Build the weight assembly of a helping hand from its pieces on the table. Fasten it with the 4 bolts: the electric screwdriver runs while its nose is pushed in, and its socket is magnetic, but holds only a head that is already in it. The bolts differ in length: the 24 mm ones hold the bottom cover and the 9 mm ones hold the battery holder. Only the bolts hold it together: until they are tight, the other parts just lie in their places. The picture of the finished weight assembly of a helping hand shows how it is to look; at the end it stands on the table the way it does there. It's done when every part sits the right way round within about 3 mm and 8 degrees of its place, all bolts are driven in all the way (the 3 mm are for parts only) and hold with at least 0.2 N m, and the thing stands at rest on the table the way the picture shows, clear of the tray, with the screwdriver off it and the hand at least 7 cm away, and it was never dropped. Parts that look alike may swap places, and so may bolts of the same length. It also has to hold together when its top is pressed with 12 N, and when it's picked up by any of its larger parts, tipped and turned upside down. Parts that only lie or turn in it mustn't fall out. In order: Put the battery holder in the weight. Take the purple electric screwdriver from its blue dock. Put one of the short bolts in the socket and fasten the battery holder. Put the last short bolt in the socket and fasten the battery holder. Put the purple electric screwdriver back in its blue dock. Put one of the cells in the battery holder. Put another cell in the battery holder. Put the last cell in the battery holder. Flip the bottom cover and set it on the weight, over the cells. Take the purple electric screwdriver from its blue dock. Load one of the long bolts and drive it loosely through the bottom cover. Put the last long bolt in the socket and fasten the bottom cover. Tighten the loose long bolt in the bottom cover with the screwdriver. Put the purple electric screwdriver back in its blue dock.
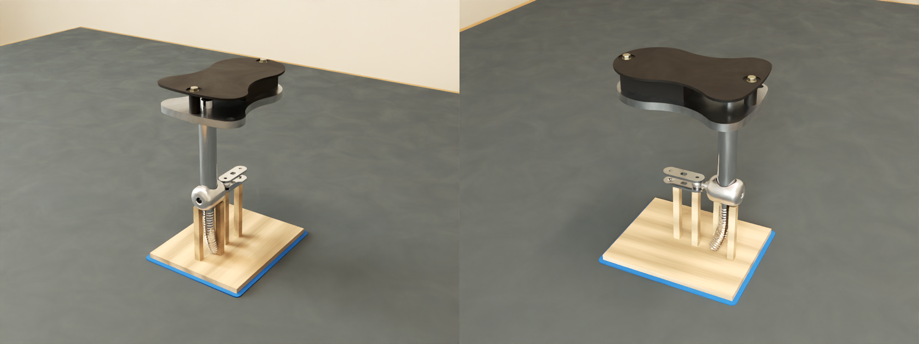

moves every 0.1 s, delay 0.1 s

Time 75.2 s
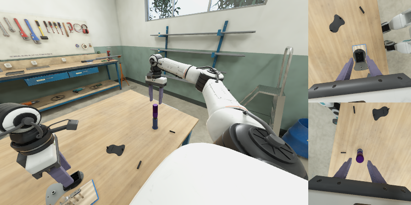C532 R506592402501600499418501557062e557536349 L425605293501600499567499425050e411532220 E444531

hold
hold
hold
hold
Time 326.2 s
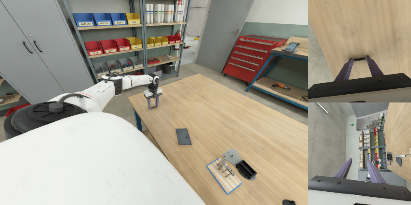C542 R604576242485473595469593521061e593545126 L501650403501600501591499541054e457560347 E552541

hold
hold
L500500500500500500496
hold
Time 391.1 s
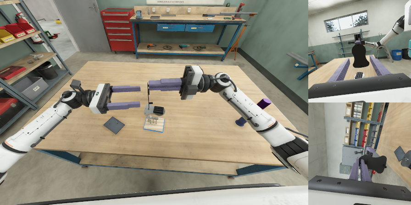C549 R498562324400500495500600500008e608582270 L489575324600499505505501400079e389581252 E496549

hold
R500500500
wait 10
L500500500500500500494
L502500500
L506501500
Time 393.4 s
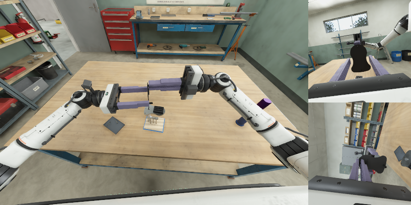C549 R498562324400500495500600500008e608582270 L498575324600498504504500400073e392583256 E496549

hold
L500500500500500500494
L500500500500500500494
hold
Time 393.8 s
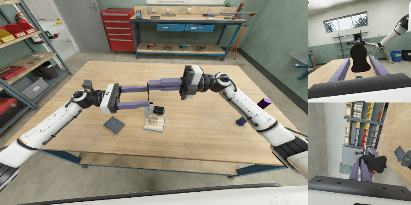C549 R498562324400500495500600500008e608582270 L498575324600498504504500400076e393583256 E496549

hold
L500500500500500500504
L500500500500500500504
hold
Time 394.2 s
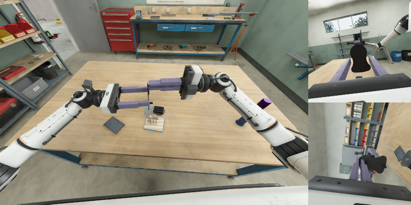C549 R498562324400500495500600500008e608582270 L498575324600498504504500400071e393583256 E496549

L500500500500500500494
hold
L500500500500500500494
hold
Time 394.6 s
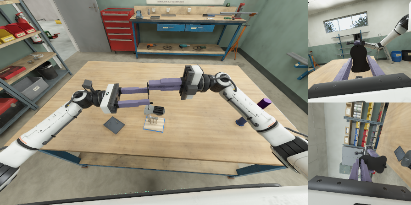C549 R498562324400500495500600500008e608582270 L498575324600498504504500400059e393583256 E496549

L500500500500500500494
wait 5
R500500500500500500518
hold
hold
hold
hold
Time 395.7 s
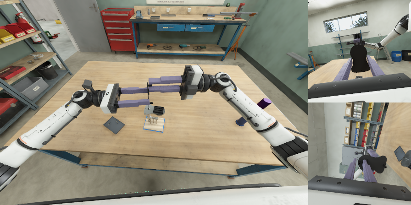C549 R498562324400500495500600500026e608582270 L498575324600498504504500400058e393583256 E496549

hold
R501500500
R505500500
R511500500
R519500501
R524499502
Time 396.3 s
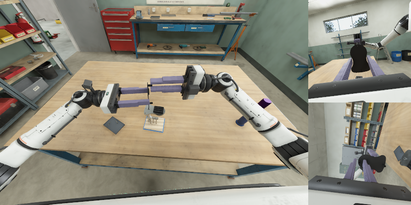C549 R501562324400500495500600500026e609582269 L498575324600498504504500400058e393583256 E496549

R520499501
R513500500
R507500500
hold
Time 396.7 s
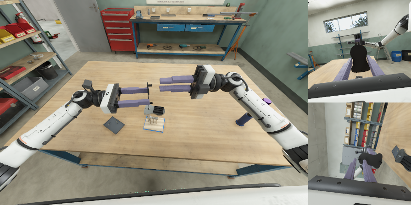C549 R509562324400500495500600500026e613580266 L498575324600498504504500400058e393583256 E496549

hold
hold
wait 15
R503500501 L500501500500500502500
R507499501 L500503500501500506500
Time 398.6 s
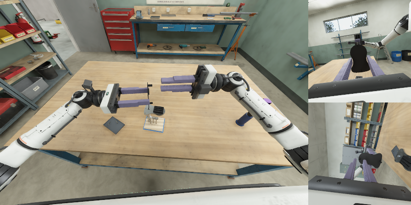C549 R510562324400500495500600500026e613580266 L498575324600498504504500400058e393583256 E496549

R515498501 L501508500502500513500
R524496502 L501512501502501519500
R532495502 L501516501502501526500
R539493503 L500519501502502532500
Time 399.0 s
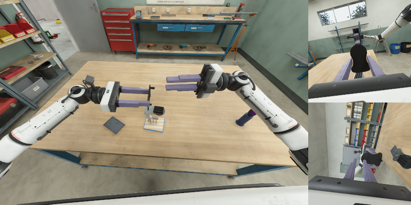C549 R516560325400500495500600500026e616578264 L499579324599515503503503400058e389577260 E496549

R539493502 L497521502503502535500
R534494502 L496521502503502536500
R525495502 L495521502502503537500
R516496501 L493520503501504537500
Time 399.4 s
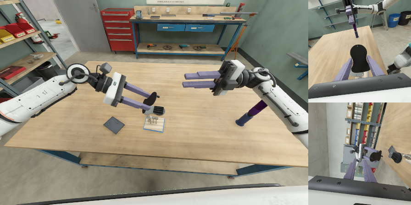C549 R532558326400500495500600500026e622574260 L498588325579561502497507400058e390559273 E496549

R508499500 L492518503501504536500
L492517502501504536500
R500500500 L493514501500504533500
L494510501500504528500
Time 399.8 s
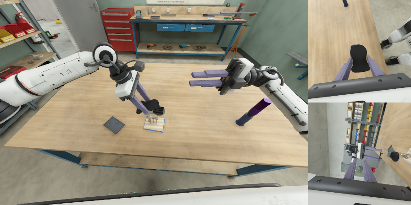C549 R537557326400500495500600500026e623573259 L494596326535594500488505401058e406544289 E496549

L495507501500503520500
R500500500 L497504500500502513500
L498502500500501507500
L499501500500501503500
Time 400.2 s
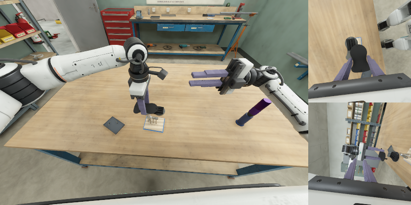C549 R537557326400500495500600500026e623573259 L492599327502600499482500402058e422537296 E496549

hold
hold
hold
hold
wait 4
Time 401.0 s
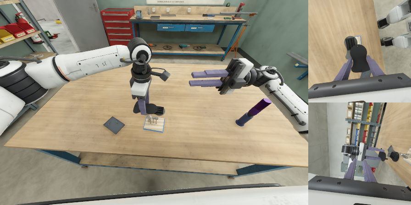C549 R537557326400500495500600500026e623573259 L492600327500600499482499402058e423537296 E496549

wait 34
L502500501
L506501503
L512502506
L519504509
L522505510
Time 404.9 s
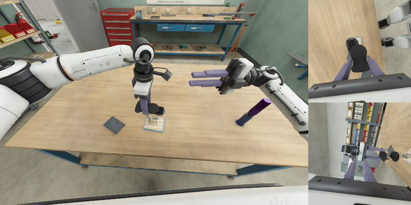C549 R537557326400500495500600500026e623573259 L494600328500600499482499402058e427537297 E496549

L520507510
L514508508
L506509504
L501509501500501499500
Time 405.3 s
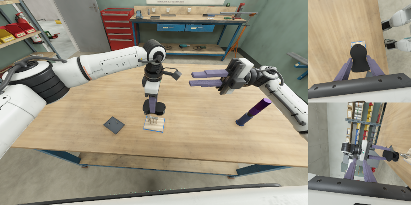C549 R537557326400500495500600500026e623573259 L503603332499600499482499402058e436538298 E496549

L499508501
L498506500500500500500
L499504500
L499503500
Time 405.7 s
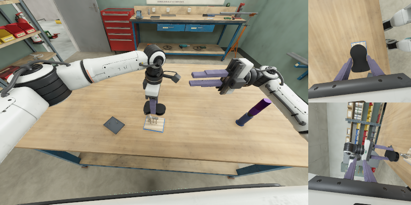C549 R537557326400500495500600500026e623573259 L503606332500600499481499402058e436540298 E496549

L500503500
hold
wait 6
L500502500500500500514
hold
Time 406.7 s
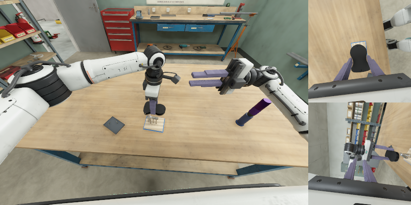C549 R537557326400500495500600500026e623573259 L503607332500600499481499402058e436540298 E496549

hold
hold
L500499500
L500496500
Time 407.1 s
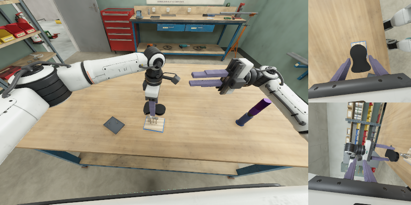C549 R537557326400500495500600500026e623573259 L503608332500600499481499402072e436541298 E496549

L500491500
L500486500
L500483500
L500485500
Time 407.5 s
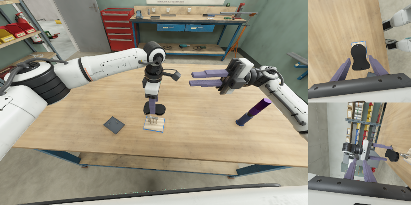C549 R537557326400500495500600500026e623573259 L503603332500600499481499402072e436539298 E496549

L500490500
L500495500
hold
hold
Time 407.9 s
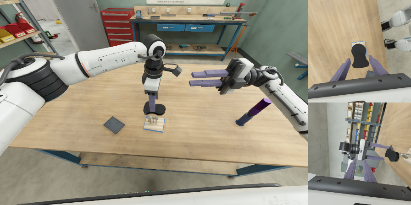C549 R537557326400500495500600500026e623573259 L503599332500600499481499402072e436536298 E496549

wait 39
E494499
E473492
E441482
E408472
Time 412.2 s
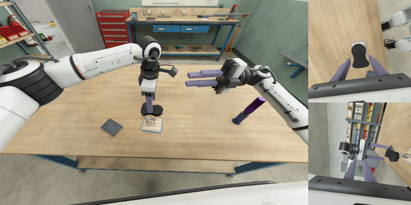C548 R531557328401500489500600500026e621573266 L496600332500600499487499401072e432537294 E493548

E383464
E370461
E372461
E390467
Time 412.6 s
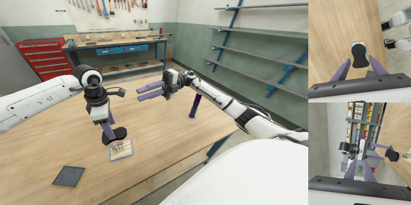C540 R480560328418500442500600500026e588576317 L447603315501600499537499407072e409540250 E464539

E421476
hold
hold
hold
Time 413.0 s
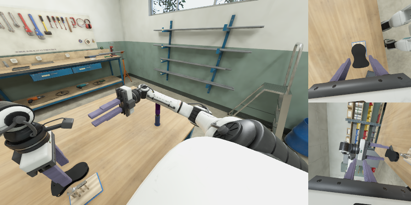C534 R448563314442500419500600500026e554579340 L422605291501600499565499424072e407542217 E445533

hold
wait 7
R500500500501500501536
R503501504503499501500
R506503509506499501500
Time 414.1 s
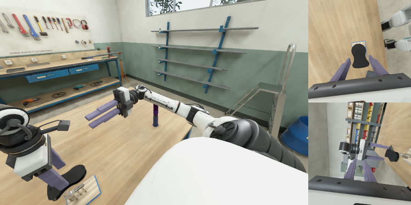C534 R447563313443500418500600500026e552579340 L421605290501600499566499425072e407542216 E444533

R511507516513499502500
R516511524519498504500
R521514532524497505500
R525517538529495505500
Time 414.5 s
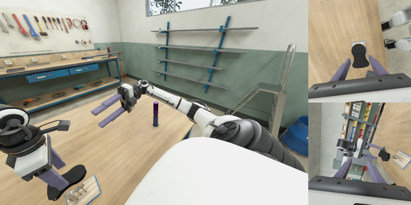C534 R452566320444513418496598519062e553575342 L421605290501600500566499425072e407542216 E444533

R528518542532493504500
R529518544532491504500
R530519544531488504500
R531519544530487503500
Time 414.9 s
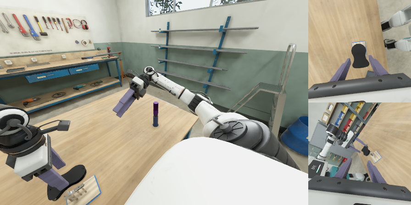C534 R464573339450546427485579560062e554566346 L421605290501600500566499425072e407542216 E444533

R530518545529486501500e499478506
R530518545529484500500e502473506
R530517545528482499500e503474505
R530517545527481498500
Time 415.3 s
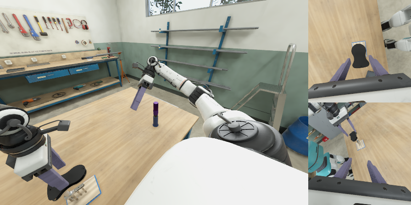C534 R477581358463574444467546582062e554556348 L421605290501600499566499425072e407542216 E444533

R531516546526480497500e501484502
R532515547525480495500
R532514547525479494500
R529514546523478492500
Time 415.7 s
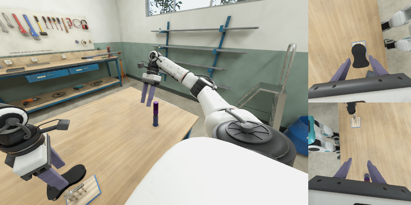C534 R491587379480593468443516581062e555548349 L421605290501600500566499425072e407542216 E444533

R525512541520480492500
R521509533516483493500
R516506523512488494500
R510504515508493496500
